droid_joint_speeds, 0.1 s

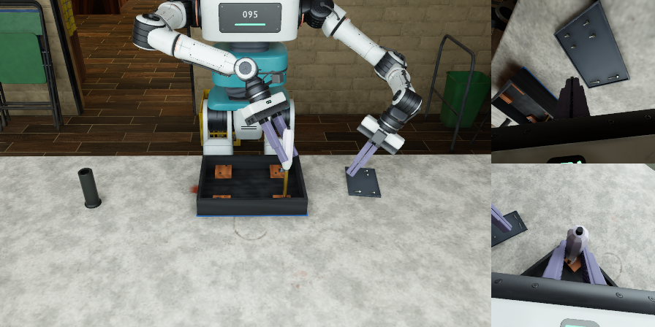R joints 94 13 -106 88 -114 44 -132, 580 96 168, 48 43 -76, 67 -74 0, 28. L joints 38 52 -34 80 86 -85 -17, 496 307 55, 5 -48 -88, 50 77 -39, 2. Torso joints 354. Base. Camera 1538 -31 781, -83 1 -56, 1 100 0

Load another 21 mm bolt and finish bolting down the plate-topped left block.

[0.00, 0.00, 0.00, 0.00, 0.00, 0.00, 0.00, 1.00, -0.12, 0.00, 0.13, -0.02, 0.21, 0.05, 0.49, 1.00, 0.000, 0.000, 0.000, 0.00]
